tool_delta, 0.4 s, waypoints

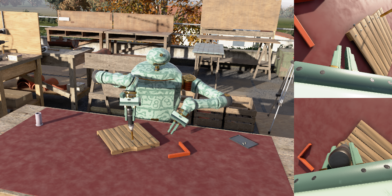R -75 626 1426, 2 95 -30, -97 9 22, 32. L 170 756 1541, -55 72 -42, -82 -39 42, 11. Base. Camera 826, 1 33 94, 100 -3 0

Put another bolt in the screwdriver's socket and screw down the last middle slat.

R517516509490510499468 L490430456513489434500
